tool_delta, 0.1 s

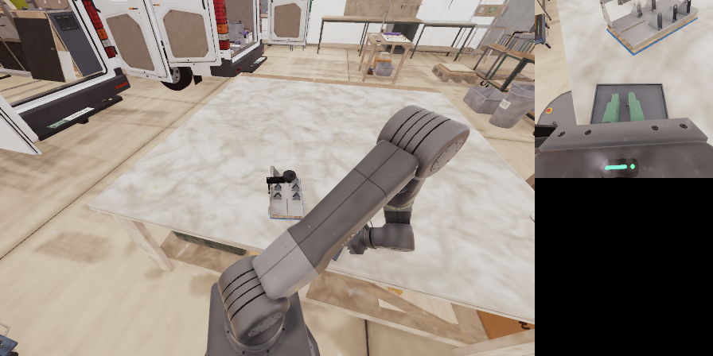R 257 699 417, -61 67 42, 56 -1 83, 16. Base. Camera 735, 0 68 73, 100 0 0

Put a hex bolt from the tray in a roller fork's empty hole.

R496501504501500501500 B500500500
